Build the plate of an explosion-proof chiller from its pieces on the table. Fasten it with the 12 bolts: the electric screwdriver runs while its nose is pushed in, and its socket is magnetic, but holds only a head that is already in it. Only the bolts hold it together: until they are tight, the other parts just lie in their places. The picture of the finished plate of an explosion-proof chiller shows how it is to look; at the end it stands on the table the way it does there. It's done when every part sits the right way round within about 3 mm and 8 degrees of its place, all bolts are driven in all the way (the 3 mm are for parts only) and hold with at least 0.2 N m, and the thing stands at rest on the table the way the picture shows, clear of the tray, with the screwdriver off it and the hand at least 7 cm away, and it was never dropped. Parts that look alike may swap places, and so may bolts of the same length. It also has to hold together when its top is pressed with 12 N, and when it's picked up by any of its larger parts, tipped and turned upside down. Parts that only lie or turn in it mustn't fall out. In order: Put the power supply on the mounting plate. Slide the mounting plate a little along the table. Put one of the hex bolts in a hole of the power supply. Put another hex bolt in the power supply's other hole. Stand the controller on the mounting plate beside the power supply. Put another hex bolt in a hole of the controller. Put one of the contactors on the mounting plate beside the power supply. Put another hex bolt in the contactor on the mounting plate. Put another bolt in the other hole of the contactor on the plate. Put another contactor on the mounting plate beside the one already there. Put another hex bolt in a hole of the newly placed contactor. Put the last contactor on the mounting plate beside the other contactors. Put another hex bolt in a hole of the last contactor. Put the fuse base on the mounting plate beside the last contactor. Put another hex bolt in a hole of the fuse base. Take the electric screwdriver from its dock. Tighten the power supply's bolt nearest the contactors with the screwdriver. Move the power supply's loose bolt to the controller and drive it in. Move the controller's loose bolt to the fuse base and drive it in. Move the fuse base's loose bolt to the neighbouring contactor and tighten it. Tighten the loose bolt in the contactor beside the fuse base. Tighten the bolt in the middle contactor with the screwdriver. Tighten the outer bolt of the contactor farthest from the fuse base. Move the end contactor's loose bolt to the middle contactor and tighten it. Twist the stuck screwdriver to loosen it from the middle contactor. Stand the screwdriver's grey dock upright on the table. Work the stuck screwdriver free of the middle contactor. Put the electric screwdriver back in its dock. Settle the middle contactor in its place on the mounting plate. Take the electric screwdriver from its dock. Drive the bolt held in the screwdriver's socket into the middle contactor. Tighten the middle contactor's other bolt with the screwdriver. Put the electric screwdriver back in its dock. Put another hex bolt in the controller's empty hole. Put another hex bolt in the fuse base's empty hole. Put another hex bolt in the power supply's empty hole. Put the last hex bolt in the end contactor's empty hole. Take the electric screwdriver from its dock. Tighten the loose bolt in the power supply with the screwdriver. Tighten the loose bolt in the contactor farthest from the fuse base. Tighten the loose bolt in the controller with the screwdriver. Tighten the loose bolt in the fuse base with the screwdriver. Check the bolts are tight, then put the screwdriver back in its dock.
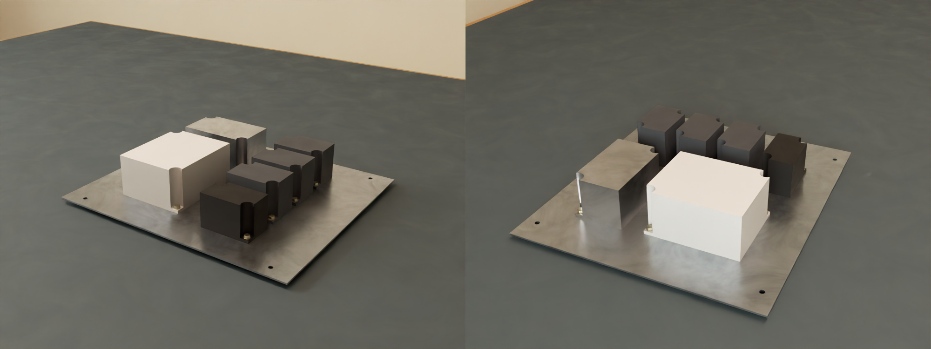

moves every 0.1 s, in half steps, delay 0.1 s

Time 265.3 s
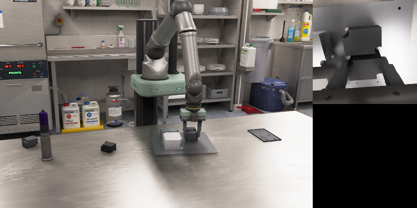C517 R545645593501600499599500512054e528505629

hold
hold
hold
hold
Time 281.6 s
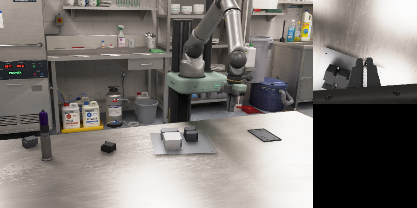C517 R583615591490599494552500415006e586493659

R447532484494562526500
R447532487496562527500
R448532489499562527500
R447532490502562527500
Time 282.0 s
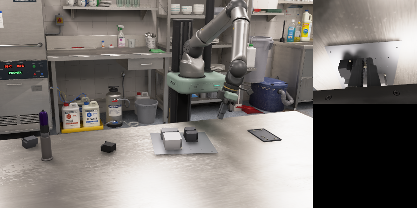C517 R570621587468595499507501400006e600505656

R448534491505560527500
R451534494508558525500
R455536496510556521500
R462538501509544516500
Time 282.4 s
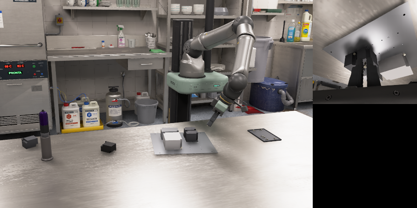C517 R558629586454586521460501408006e605525646

R469536503506530510500
R481528505504516505500
R488518505
R495510504
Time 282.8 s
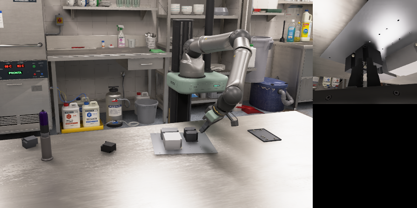C517 R551636587454581537438501421006e601539639

R498502501500500500500
hold
R500500500
hold
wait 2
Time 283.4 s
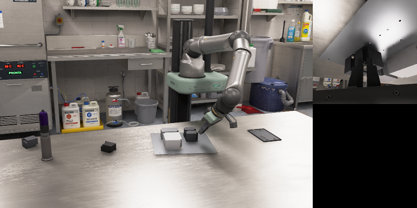C517 R550637587454581537438501421006e601539638

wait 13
R499506498
R497512500
R497524503
R497532503
R497534503
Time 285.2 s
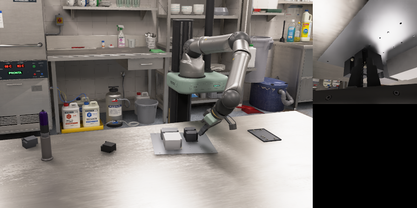C517 R550640588454581537438501421006e600541638

R497528503
R497518503
R496512501
R497508500497502497500
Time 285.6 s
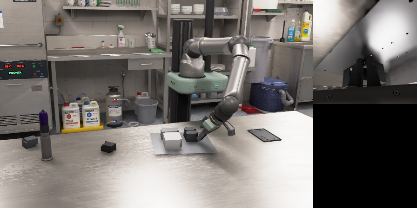C517 R549646588454581537438501421006e600546637

R498506501496502495500
R498504501496500495500
R498502501496500495500
R498502501497500497500
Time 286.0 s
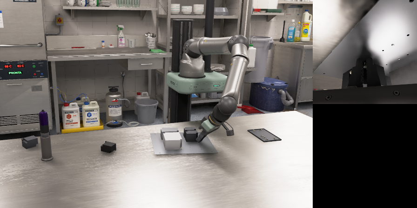C517 R549648588456583536438501422006e599544636

hold
hold
hold
hold
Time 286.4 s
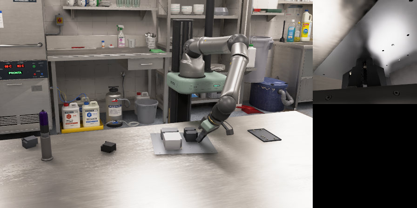C517 R549648588457584535438501422006e599543637

hold
hold
hold
hold
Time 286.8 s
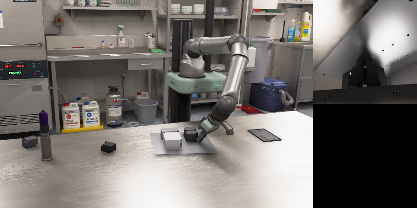C517 R549648588457584535438501422006e599543636

hold
hold
hold
hold
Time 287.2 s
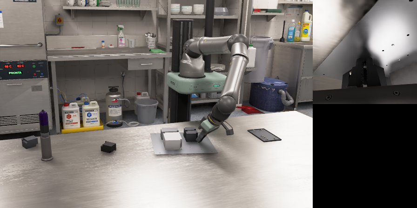C517 R549648588457584535438501422006e599543636

hold
hold
hold
hold
hold
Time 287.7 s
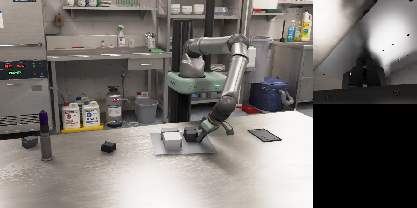C517 R549648588457584535438501422006e599543636

hold
hold
hold
hold
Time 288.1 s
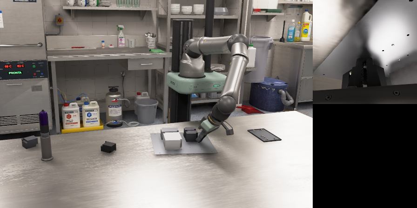C517 R549648588457584535438501422006e599543636

hold
hold
hold
hold
hold
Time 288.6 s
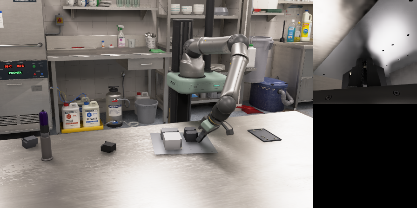C517 R549648588457584535438501422006e599543636

hold
hold
hold
hold
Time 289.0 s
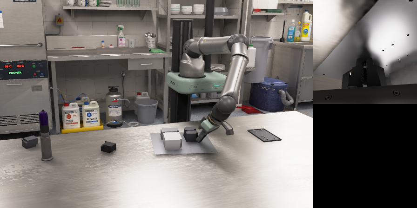C517 R549648588457584535438501422006e599543636

hold
hold
hold
hold
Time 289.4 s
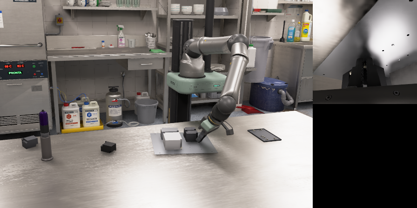C517 R549648588457584535438501422006e599543636

hold
hold
hold
hold
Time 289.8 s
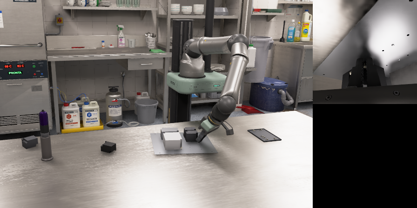C517 R549648588457584535438501422006e599543636

hold
hold
hold
hold
hold
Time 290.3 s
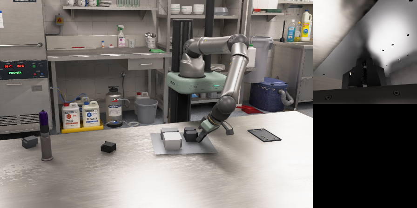C517 R549648588457584535438501422006e599543636

hold
hold
R500500500500500500514
R500500500500500500503
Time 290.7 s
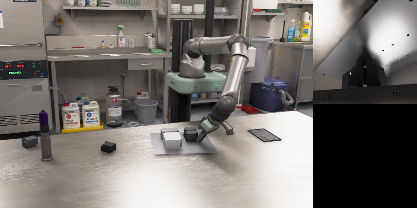C517 R549648588457584535438501422006e599543636

hold
hold
hold
R500498500
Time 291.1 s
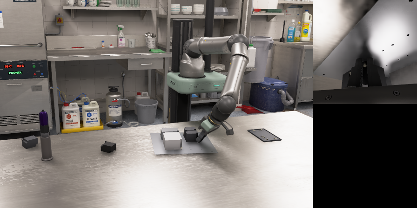C517 R549648588457584535438501422008e599543636

R503496497
R506492495
R509486492
R512474490
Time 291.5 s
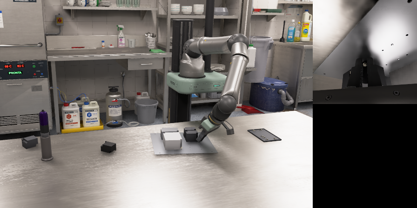C517 R549647588457584535438501422008e599543637

R514460488
R509448492
R500440497499500498500
R478446505496502495500
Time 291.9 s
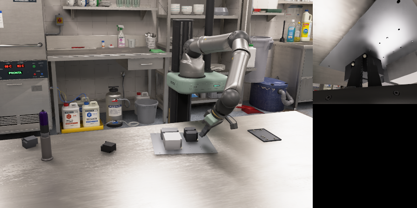C517 R552639586457584534438501422008e599538638

R458460515494502492500
R434478524491504489500
R419488532490504488540
R411492531488504486540
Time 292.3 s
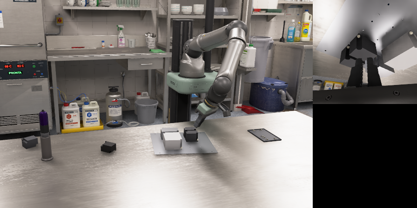C517 R543629589463588531437500423008e595526640

R414492528488504486540
R413490527488506486540
R411492528487506488540
R410492529487504488540
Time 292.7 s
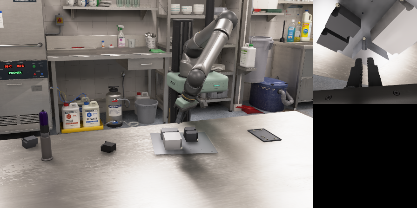C517 R523628596474593524434501425023e581516639

R410492529488504486540
R410490529487504488500
R411492531487504488500
R411492534487506488500
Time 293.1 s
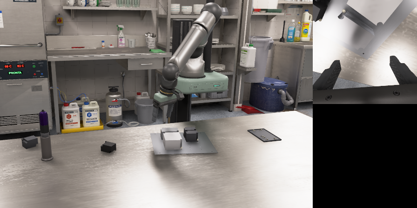C517 R503626603484598515432500427088e562507640

R411494531486506486500
R417492526487504488500
R426490521489504491500
R445492515491502492500
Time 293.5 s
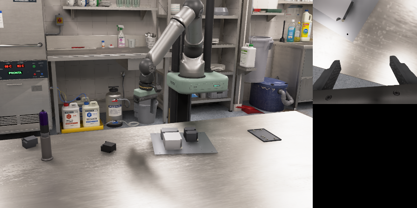C517 R483625610494600505429499430088e541503644

R465496511495502494500
R481498505497502497500
hold
hold
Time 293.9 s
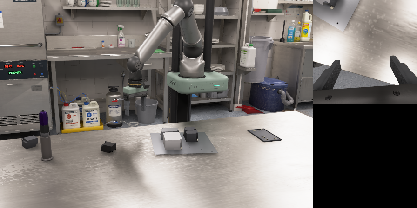C517 R474624612499600501428500431088e532502647

hold
hold
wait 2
B500496500
B500488500
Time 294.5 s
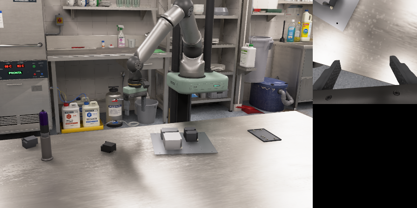C517 R474624612499600501428499431088e532502647

B500479500
B500471500
B500463500
B500456500
